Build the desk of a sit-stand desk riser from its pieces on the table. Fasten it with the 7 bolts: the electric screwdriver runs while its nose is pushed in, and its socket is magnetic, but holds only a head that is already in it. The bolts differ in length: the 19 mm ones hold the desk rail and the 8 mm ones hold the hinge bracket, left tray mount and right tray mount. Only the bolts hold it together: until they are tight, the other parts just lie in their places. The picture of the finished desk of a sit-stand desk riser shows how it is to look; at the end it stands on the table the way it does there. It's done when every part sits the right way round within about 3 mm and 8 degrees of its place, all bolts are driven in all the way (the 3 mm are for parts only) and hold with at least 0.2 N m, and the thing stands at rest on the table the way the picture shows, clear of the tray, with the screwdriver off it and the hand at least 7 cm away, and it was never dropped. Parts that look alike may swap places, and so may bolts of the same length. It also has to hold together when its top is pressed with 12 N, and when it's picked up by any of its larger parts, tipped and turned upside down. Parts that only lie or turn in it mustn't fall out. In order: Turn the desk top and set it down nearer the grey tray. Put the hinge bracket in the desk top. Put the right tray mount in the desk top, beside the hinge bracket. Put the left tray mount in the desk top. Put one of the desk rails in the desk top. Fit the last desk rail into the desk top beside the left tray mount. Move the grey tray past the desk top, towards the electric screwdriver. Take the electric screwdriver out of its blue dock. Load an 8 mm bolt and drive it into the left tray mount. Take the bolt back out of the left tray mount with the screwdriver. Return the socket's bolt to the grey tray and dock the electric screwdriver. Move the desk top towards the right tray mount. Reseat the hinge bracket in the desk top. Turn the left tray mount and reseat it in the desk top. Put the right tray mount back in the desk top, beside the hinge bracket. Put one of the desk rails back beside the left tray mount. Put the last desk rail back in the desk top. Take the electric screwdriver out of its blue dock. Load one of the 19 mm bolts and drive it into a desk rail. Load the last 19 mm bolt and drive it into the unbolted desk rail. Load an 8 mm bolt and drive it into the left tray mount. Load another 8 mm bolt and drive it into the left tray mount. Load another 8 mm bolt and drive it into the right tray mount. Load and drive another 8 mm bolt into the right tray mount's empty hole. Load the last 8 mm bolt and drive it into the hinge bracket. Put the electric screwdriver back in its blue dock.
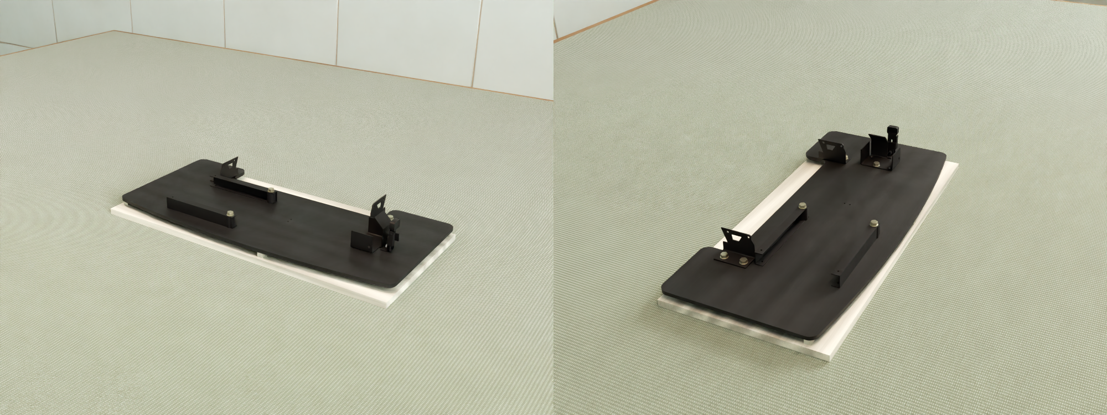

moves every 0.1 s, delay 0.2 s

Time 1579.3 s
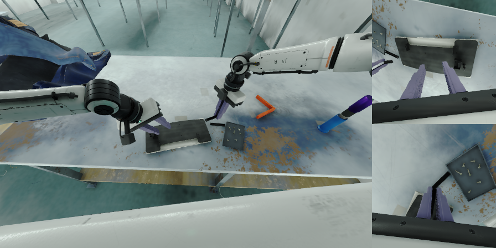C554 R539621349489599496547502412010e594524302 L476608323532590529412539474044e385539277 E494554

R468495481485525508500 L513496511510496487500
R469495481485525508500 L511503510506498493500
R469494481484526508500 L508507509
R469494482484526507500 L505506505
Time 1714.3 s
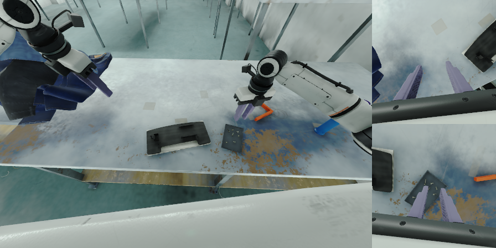C554 R564616343502600505598497518030e612561285 L420580348501596529589512456060e380545272 E494554

hold
hold
hold
hold
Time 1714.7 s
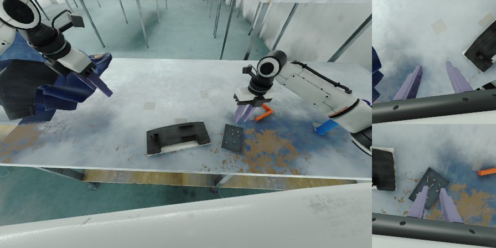C554 R563616340500600500599500512030e612562285 L420580348501596529589512456060e381545272 E494554

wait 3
R500501500 L500501500
R500506500 L500507500e500507500
R500514500 L500514500e500515500
R500519500 L500518500e500520500
R500516500 L500516500
R500509500 L500509500e500510500
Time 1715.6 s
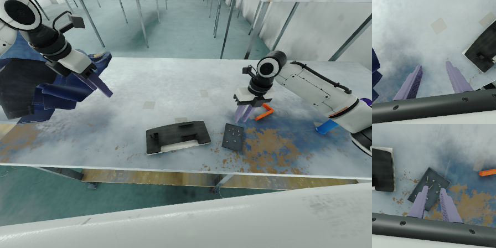C554 R563617340500600500599500513030e612563285 L420580348501596529589512456060e380546272 E494554

hold
hold
hold
hold
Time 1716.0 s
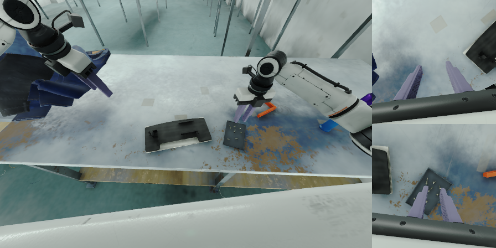C554 R563616340500600500599500513030e612562285 L419580348501596529589513456060e381545272 E494554

hold
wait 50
B500500498
R502500499 L503500502 B500500494
R505500497500501500500 L507500504500501500500 B500500488
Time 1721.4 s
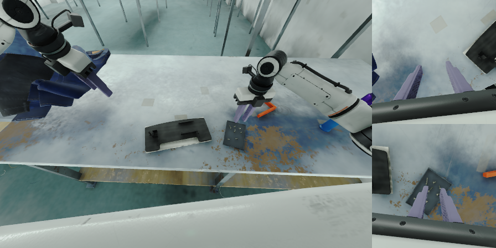C554 R563616340500600500599500513030e612562285 L420580348501596529589512456060e381545272 E494554

R509500496500502500500 L510500505500502500500 B500500482
R511500495500503500500 L511500506500503500500 B500500476
R511500494500503500500e510494492 L512500507500503500500 B500500470
R511500494500503500500 L512500507500502500500 B500500465
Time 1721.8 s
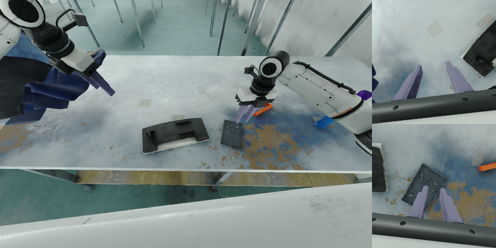C554 R565616339501600500599499511030e614561283 L422580349501596529588512454060e382545273 E494554

R511500494 L512500507500502500500 B500500459
R511500494499502500500 L512500507501503500500 B500500454
R511500494499503500500 L512499506501503500500 B500500449
R510500494500503500500 L511499506500502500500 B500500445
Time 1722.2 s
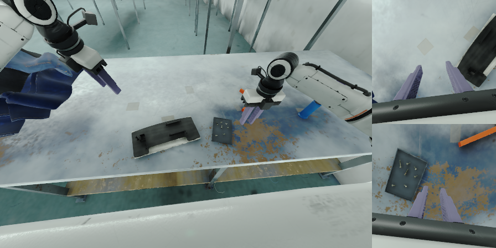C554 R570616337501600501600499507030e618559279 L427580352503596528586512451060e386545277 E494554

R509500494 L511500505500502500500 B500500440
R508500495500502500500 L510500505500502501500 B500500436
R508500495500502500500 L509500505500502501500 B500500432
R507500496500502500500 L509500504501502500500 B500500429
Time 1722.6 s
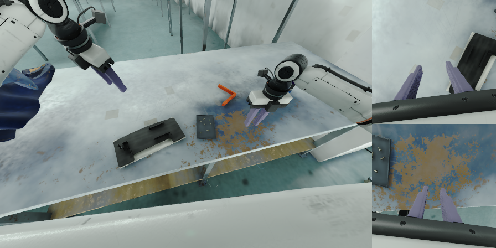C554 R574616334501600500600499503030e621558276 L432580355504596528584512447060e389544280 E494554

R506500496 L508500503 B500500426
R506500496500501500500 L507500503500501500500 B500500424
R506501496500501500500 L507500503500501500500 B500500421
R505501496500502500500 L506500503500501500500 B500500419
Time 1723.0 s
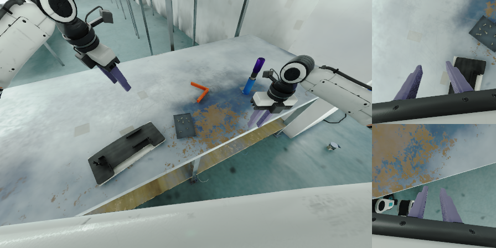C554 R577616332500600500600500501030e625557269 L436580356504596528583513445060e394544286 E494554

R504500497 L505500502500501500500 B500500418
R503499498 L504499501501501500500 B500500417
L503499501501501500500 B500500416
R501500499 L502500501 B500500416
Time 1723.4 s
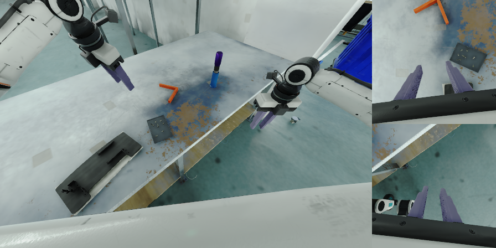C554 R579616331500600501600500498030e627556267 L439580358505596528582512444060e396544288 E494554

B500500417
B500500417
L498500499 B500500418
R499500501 B500500420
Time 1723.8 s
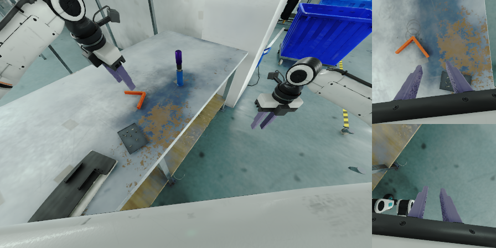C554 R580616330500600501600500499030e625555270 L440580358505596528581513443060e394544285 E494554

R497500502 L497499499500499500500 B500500423
R496500502 L495500498 B500500425
R496500502499499500500 L494500498 B500500427
R496500503 L495500497500499500500 B500500431
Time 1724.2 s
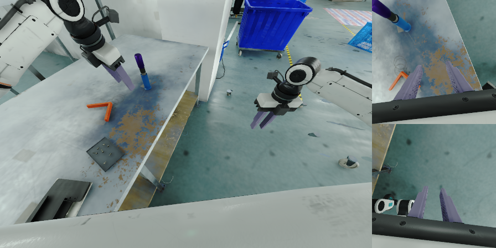C554 R580616331500600501600500499030e625556271 L439580358505596528582513444060e394544284 E494554

R495500504500498500500 L494500497500498500500 B500500435
R494500504 L492500496 B500500438
R493500504500499499500 L492500496500499500500 B500500442
R493500504500498499500 L492500496500498500500 B500500447
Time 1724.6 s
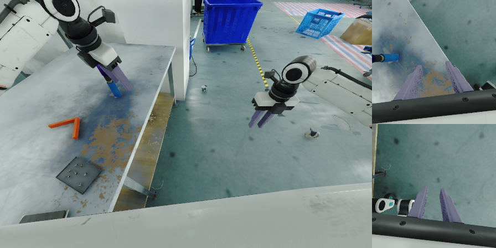C554 R578616332500600500600500500030e623557273 L436580357504596528583513445060e392544283 E494554

R492500505500498500500 L491500495500498500500 B500500452
R491500506500498500500 L489500495500498500500 B500500457
R491500506500498500500 L489500495500498499500 B500500462
R490500505500498500500 L489500494500498499500 B500500468
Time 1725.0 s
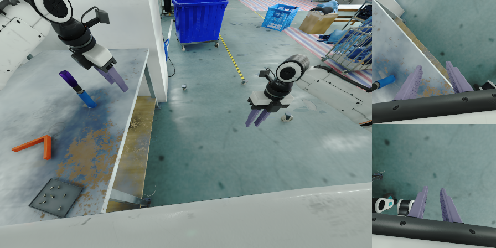C554 R575616333501600500600499503030e622558274 L433580355503596528584513447060e391545283 E494554

R490500505500497500500 L488500494500497500500 B500500473
R489499506500497500500 L488500494500497500500 B500500479
R489500507500498500500 L488500493500498500500 B500500485
R488500506500498500500 L487500493500498500500 B500500491
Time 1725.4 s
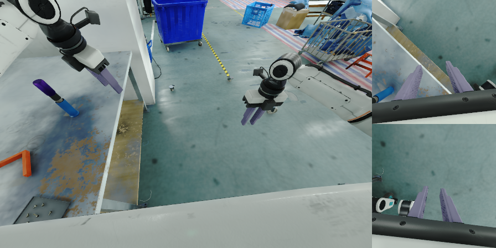C554 R571616336500600500600500506030e618560278 L428580353503596528586512450060e387545279 E494554

R489500506500497500500 L487500493500497500500e490497490
R490500505500497500500 L489500493500497500500
R492500504 L491500494500498500500
R495500503501499500500 L495500497
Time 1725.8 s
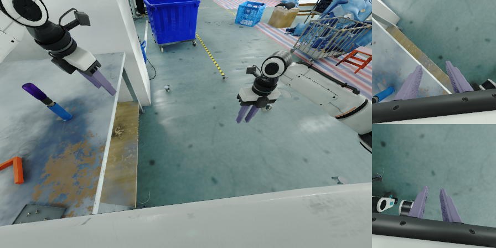C554 R566616339500600500600500510030e614561283 L423580350502596528588512453060e382545274 E494554

R498500501 L498500499
hold
hold
hold
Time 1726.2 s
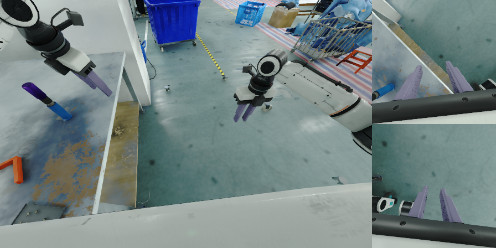C554 R563616340500600500599500513030e612561285 L420579348501596529589512455060e380544272 E494554

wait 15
L497500500500499500505
L489499500501496499500
L479499501502493499506
L467498502503490499500
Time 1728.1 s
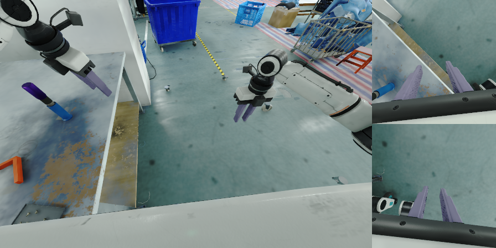C554 R563616340500600500599500513030e612561285 L419579348501596529589512457060e380544271 E494554

L459497503504487498510
L456497502505486497500
L454498501505485498503
L454497501505485498500
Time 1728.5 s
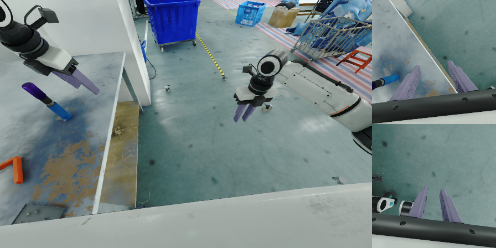C554 R563616340500600501599500513030e612561285 L403578349498594533596512473070e376544266 E494554

L455497502505485498504
L454497502504485498500
L454497503504485498503
L454496503505485498500e494495489
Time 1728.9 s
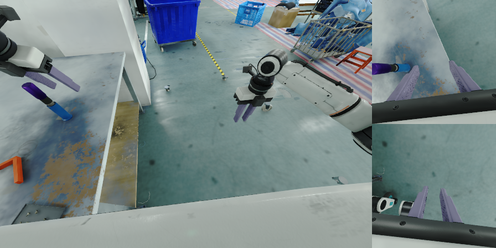C554 R563616340500600501599500513030e612561285 L383577350493592539600509496077e371544257 E494554

L454496502505486498500
L453497501505485498500
L453498501505485499500
L455498500504486499500
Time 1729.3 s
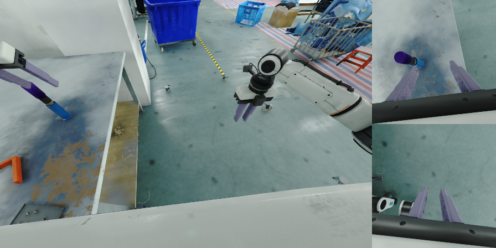C554 R563615340500600500599500513030e612561285 L365575351488590543599505516080e369542253 E494554

L460497500504487499500
L470497501504490499500
L480498501502494500500
L491500500501497500500
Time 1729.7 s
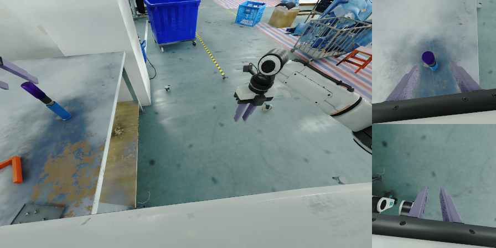C554 R563615340500600501599500513030e612561285 L346574351481587545593501537080e368541252 E494554

hold
L500500500
hold
hold
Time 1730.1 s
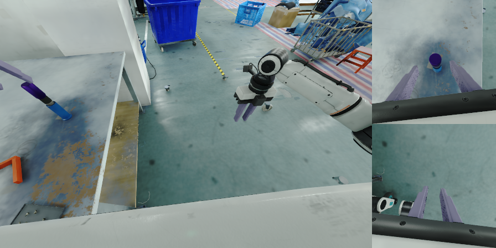C554 R563615340500600501599500513030e612561285 L341573352479586546590499543080e368541252 E494554

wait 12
L500502501500500500484
L500510504
L500519507500500500483
L499525510
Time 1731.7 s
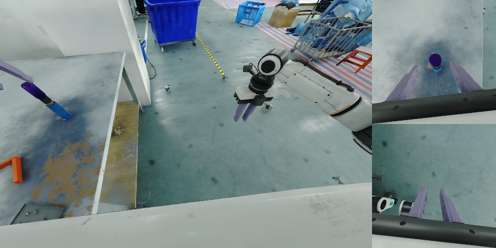C554 R563615340500600501599500513030e612561285 L341574352479586546591499542080e368541252 E494554

L497527513500500500478
L495527514
L495525513
L495522512
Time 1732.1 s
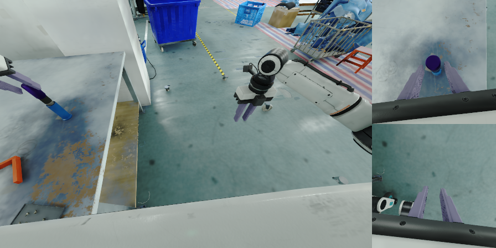C554 R563615340500600501599500513030e612561285 L340584356479587546591499542052e370545255 E494554

L495519511
L497513507
L498507504
hold
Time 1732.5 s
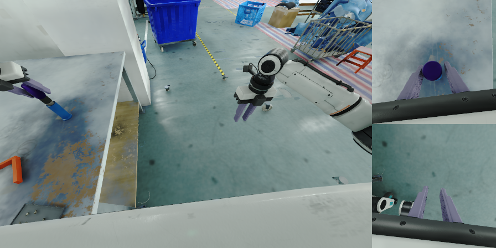C554 R563615340500600501599500513030e612561285 L338595362480587546591499542052e373548260 E494554

hold
L500500500
L500500500500500500460
L500500500500500500460
L500500500500500500460
hold
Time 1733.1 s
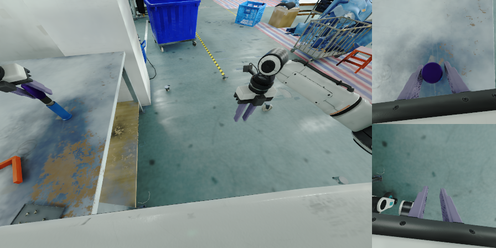C554 R563615340500600501599500513030e612561285 L337596363479586546591499543052e374548261 E494554

L500500500500500500460
hold
hold
hold
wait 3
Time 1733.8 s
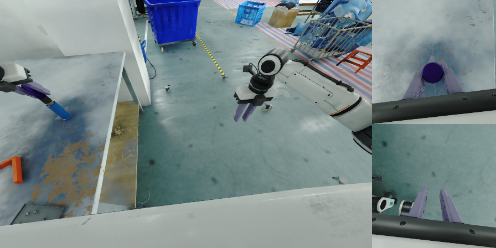C554 R563615340500600501599500513030e612561285 L337596363479586546590499543037e374548261 E494554

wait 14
L501498500
L501493500
L501486500e499491501
L501481500
L499479499
L500475500
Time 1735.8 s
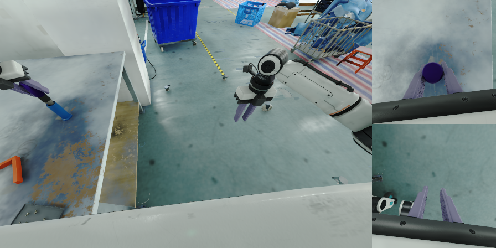C554 R563615340500600500599500512030e612561285 L338593363479587546591499542037e374547261 E494554

L501468500
L501463499
L500461499
L500461500
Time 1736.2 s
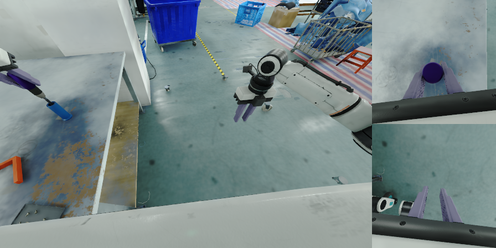C554 R563615340500600500599500513030e612561285 L338581363479587546591499542037e374543263 E494554

L506465499500501501500
L523478495500504501500
L539491491500508500500
L546500489500509499500e488508479
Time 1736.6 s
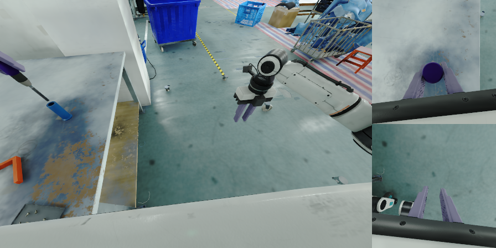C554 R563615340500600500599500513030e612561285 L340566362479586546591500541037e375536266 E494554

L548504488500509499500
L550504487500510499500
L551503487499510499500
L549502487499509499500
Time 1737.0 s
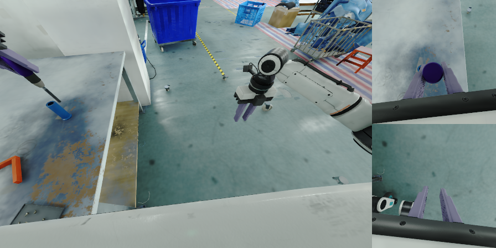C554 R563615340500600500599500513030e612561285 L360565357485586549596500529037e371539257 E494554

L548502488500509499500
L549502488500510499500
L549501488500510500500
L550502488499510500500
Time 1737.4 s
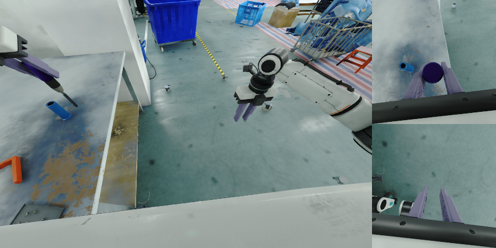C554 R563615340500600500599500513030e612561285 L381566351493586550599500515037e369541253 E494554

L550503488499509499500e502500504
L550504487500509499500
L550504487500510499500
L549504488499510500500
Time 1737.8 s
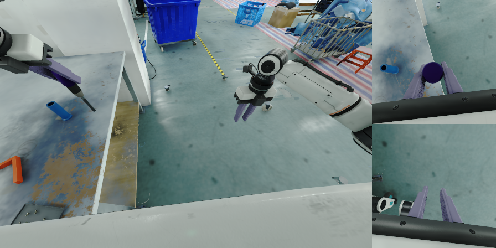C554 R563615340500600500599500512030e612561285 L403568346500586550600500501037e369543254 E494554

L549502489499509500500
L549502489500509499500
L549503489500509499500
L548503489500509500500
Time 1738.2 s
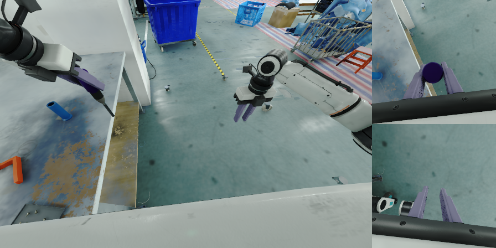C554 R563615340500600500599500513030e612561285 L422570341506587550599500488037e372544259 E494554

L547501489500510500500
L548502487500510500500e515500521
L548502486500509499500
L548502487500509499500
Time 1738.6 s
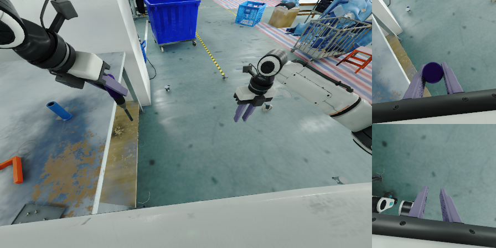C554 R563615340500600500599500513030e612561285 L443571336513586549597500474037e378546268 E494554

L544502488500508500500
L533501491500506500500
L521500494500504500500
L509500497
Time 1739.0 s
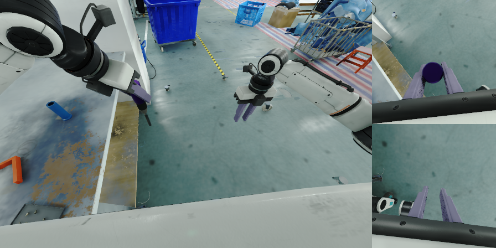C554 R563615340500600500599500513030e612561285 L464572330519586546592500462037e387546278 E494554

L502499499500501499500
L500499500
hold
hold
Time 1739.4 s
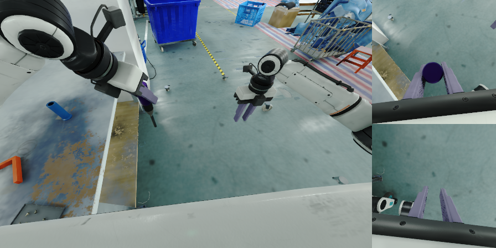C554 R563615340500600500599500513030e612561285 L470572328522586546591499458037e390547281 E494554

hold
B500500502
R498500501 L498499499 B500500506
R494500503500499500500 L494499498500499500500 B500500512
R490500504500498500500 L491499497500498500500 B500500518
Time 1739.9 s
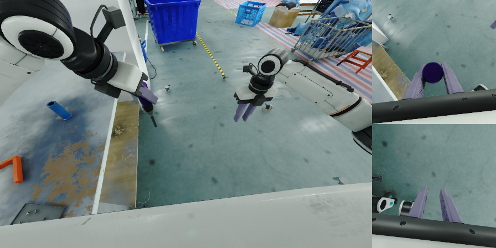C554 R563615340500600500599500513030e612561285 L470572329522586546591499458037e390547280 E494554

R489500505500497500500 L490499497500497500500 B500500525
R489499505500497500500 L490499496500497500500 B500500530
R488499505500497500500 L489499496500497500500 B500500536
R488500505 L490499497 B500500541
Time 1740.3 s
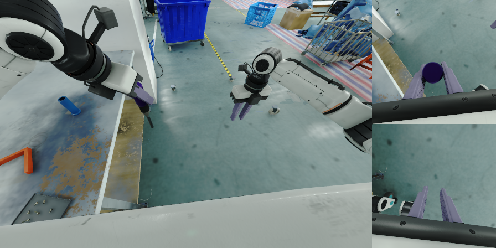C554 R559615342500600500599500516030e610561286 L466572327520586546592499461037e388547280 E494554

R488500504500498500500 L490499497500498500500 B500500547
R489500504500497500500 L491499496500497500500 B500500552
R490500504501497500500 L491499496 B500500556
R490500504501498500500 L492499496500498500500 B500500560
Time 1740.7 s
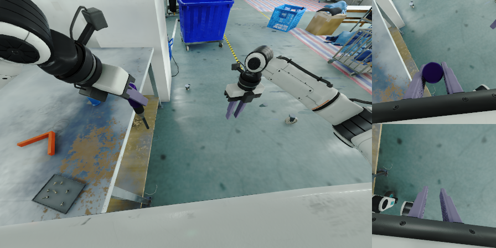C554 R553615344500600500598500520030e607562289 L461572326518586547594499465037e386547278 E494554

R491499503500498500500 L492499496500498500500 B500500565
R492499503500498500500 L492499497500498501500 B500500569
R491500503 L493499497500498500500 B500500572
R493500502501499500500 L494499497500498500500 B500500574
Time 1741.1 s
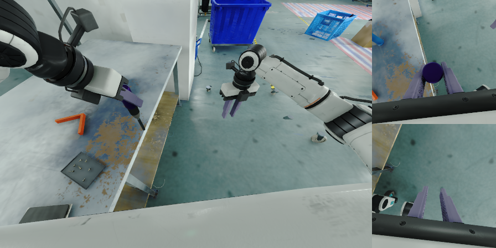C554 R549615346500600500597500523030e604562290 L458572324517586548595499468037e384547276 E494554

R494500502500498500500 L495500497 B500500577
R494500502500498500500 L496499498500499500500 B500500579
R494500501 L496499498500499500500 B500500581
R495499501501499500500 L496499498500499500500 B500500583
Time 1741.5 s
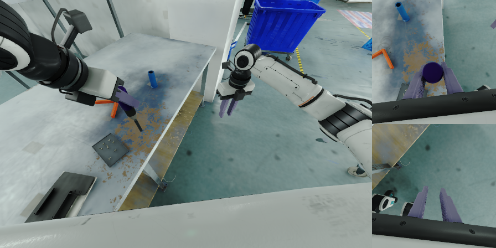C554 R547615347500600500597500525030e599562295 L455572324515586548595500470037e380547271 E494554

R496499501 L497499498500499500500 B500500584
R498500501 L498499499 B500500583
L499499499 B500500583
R500500500 B500500583
